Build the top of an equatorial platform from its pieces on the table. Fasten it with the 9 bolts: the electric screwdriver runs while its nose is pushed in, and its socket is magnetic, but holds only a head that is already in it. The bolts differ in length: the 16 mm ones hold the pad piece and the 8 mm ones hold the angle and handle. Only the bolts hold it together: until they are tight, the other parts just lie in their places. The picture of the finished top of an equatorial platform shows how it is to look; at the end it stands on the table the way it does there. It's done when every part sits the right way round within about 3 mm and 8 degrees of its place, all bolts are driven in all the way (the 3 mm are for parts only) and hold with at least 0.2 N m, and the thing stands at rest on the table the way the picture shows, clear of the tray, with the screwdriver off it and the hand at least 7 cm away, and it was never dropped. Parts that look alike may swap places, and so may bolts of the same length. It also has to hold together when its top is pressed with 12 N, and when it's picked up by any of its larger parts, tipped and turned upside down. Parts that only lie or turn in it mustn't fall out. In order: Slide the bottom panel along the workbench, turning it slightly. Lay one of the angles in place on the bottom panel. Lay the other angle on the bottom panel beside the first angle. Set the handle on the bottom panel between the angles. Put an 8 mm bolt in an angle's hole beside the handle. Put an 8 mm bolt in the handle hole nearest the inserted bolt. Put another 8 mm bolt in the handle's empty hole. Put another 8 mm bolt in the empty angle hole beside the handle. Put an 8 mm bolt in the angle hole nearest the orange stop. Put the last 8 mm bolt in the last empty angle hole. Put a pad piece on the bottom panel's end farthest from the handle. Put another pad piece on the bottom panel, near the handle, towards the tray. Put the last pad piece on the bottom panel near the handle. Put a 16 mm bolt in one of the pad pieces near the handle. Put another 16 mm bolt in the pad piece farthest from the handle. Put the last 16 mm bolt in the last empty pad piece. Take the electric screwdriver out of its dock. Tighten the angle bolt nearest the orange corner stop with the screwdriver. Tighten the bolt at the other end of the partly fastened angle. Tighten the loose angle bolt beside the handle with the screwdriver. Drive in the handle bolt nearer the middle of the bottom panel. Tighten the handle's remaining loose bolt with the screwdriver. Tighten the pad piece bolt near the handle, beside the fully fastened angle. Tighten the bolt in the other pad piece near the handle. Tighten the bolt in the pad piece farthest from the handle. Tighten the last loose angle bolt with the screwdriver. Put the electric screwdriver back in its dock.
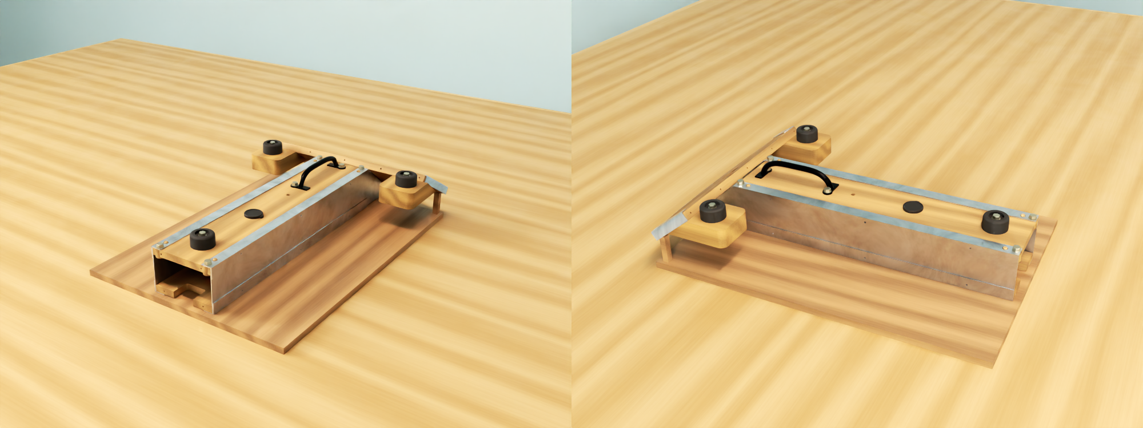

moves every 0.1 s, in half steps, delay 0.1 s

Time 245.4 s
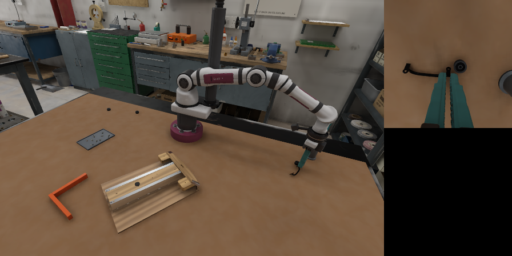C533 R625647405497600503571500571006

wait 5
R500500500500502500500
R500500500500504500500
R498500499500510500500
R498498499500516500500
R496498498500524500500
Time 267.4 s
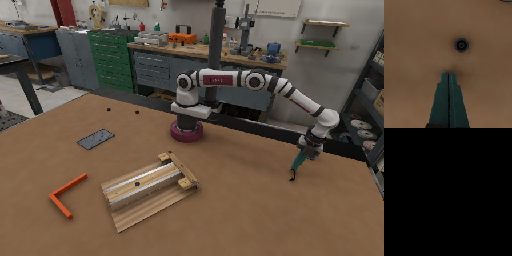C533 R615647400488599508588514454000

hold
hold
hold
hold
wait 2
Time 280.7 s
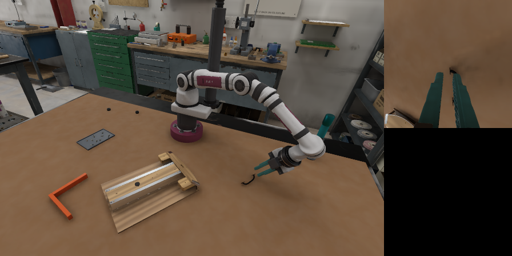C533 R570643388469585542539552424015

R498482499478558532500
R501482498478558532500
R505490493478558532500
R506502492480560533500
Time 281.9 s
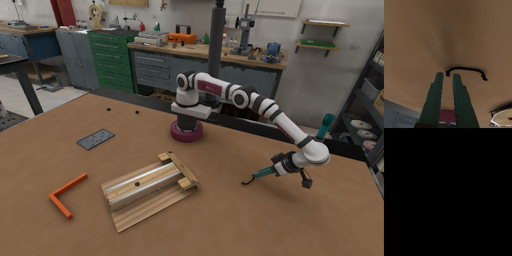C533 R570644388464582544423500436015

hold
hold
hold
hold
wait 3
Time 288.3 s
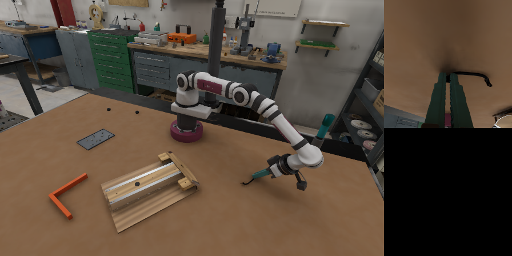C533 R568648390465583544423500437006

R499478502
R497458501503496497500
R496436500508488490500
R486418503517476479500
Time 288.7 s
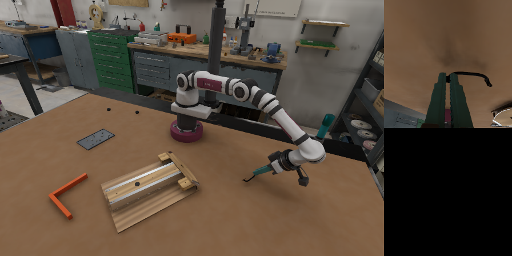C533 R568642390465583544424503435006

R473414508525464467500
R451426508532456459500
R434444503535454458500
R422460500534454460500
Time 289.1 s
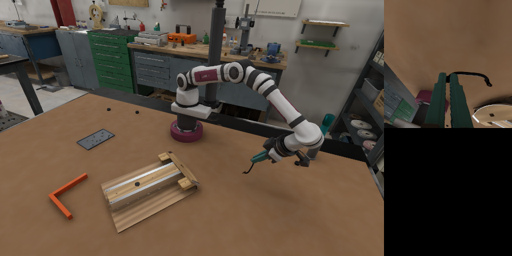C533 R561626390474582551447532421006

R416472499532454459500
R416480499532454459500
R416486497531454461500
R418492494529456462500
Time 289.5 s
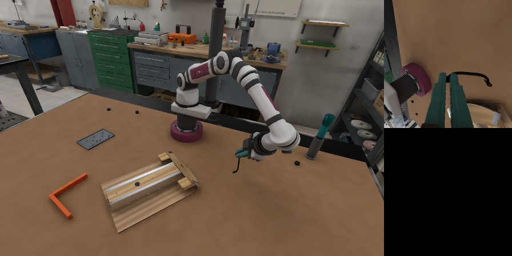C533 R545621390480576562487560421006

R421496491529458462500
R424500490528458464500
R425502488528458464500
R426502486527460466500
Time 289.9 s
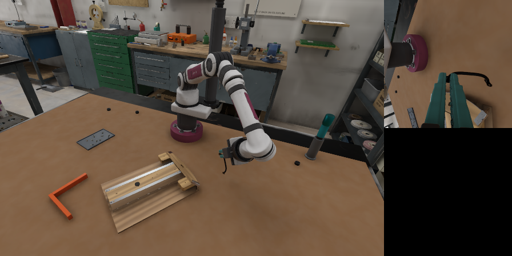C533 R530621388481568570527573437006

R427500487527460466500
R429500488527460466500
R429500488527460466500
R432504487525462465500
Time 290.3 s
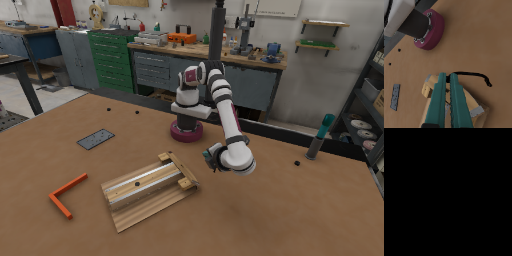C533 R516621385477560577559571462006

R434510487525462465500
R436512488527460466500
R437512489527460466500
R436514486525458465500
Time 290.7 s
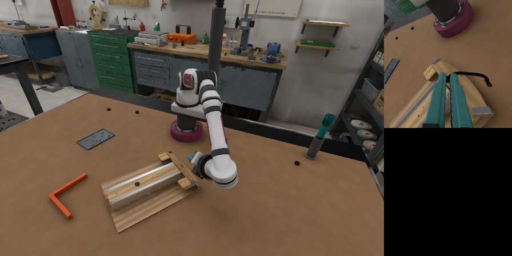C533 R503622383471552581582557493006

R434514486526458463500
R430516486530456460500
R427518489532454459500
R425520488530454459500
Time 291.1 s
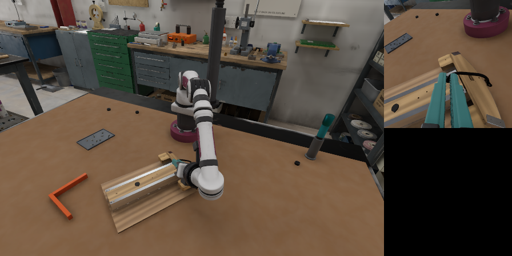C533 R490625381461545580591530528006

R427524487527458461500
R442530489521468472500
R460534492513478484500
R481532494505488493500
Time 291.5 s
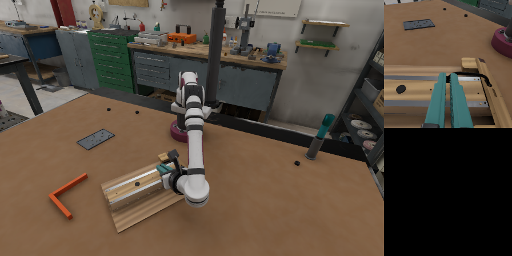C533 R477630380451541577585502553006

R493528495
R500520496
R501516498
R501510498501500498500
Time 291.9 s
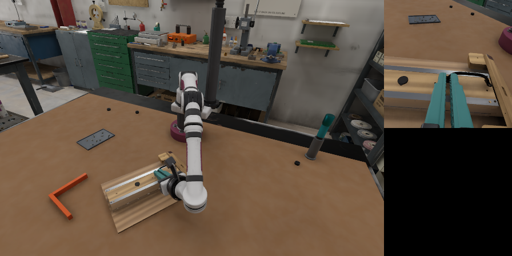C533 R475635379449541575583500556006

R500506500
hold
R500502500
hold
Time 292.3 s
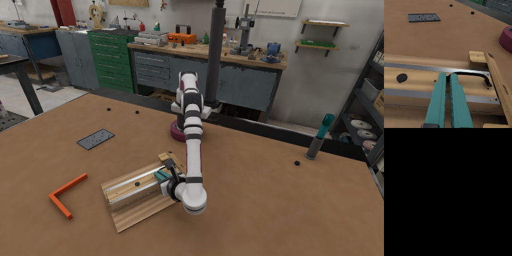C533 R475636379449541576583499556006

hold
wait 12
R501502498
hold
R500500500
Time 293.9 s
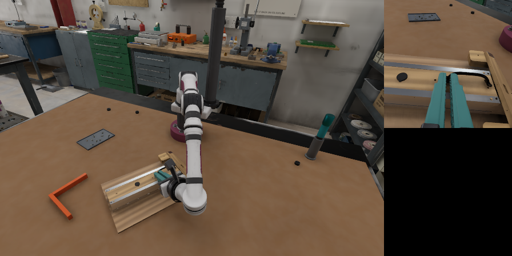C533 R475636379450542576583499556006

hold
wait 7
R499500502
hold
hold
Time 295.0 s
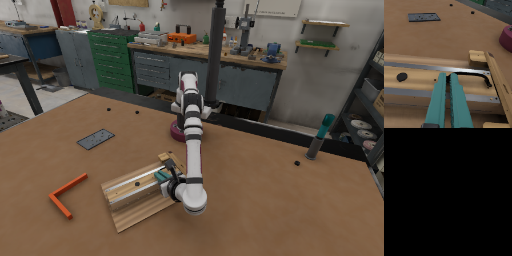C533 R475636379449541576583499556006

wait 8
R500500500500500500514
R500500500500500500507
hold
hold
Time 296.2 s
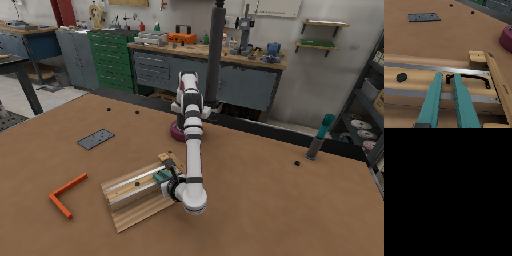C533 R475636379449541576583499556016

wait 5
R501498498
R502496494
R506496492
R506496492
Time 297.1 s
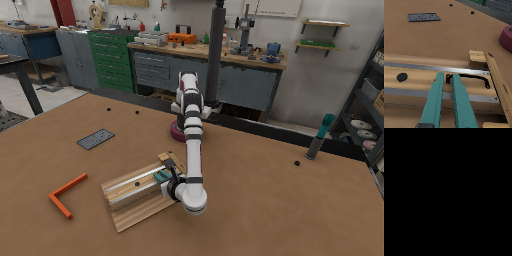C533 R475636379450542576583499556013

R504498495
hold
hold
hold
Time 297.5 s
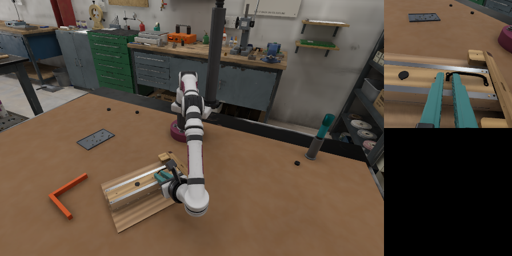C533 R476636378450542576583499556013

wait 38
R502496496
R506490492498498499500
R506484492499492493500
R505480493496480483500
R502476494494470474500
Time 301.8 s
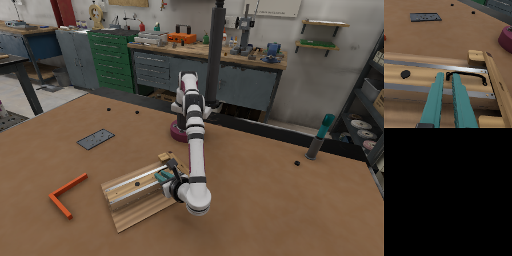C533 R477634376449543574581497558013

R502476496492464466500
R503476499492458462503
R506476502491454459500
R508476508490452457500
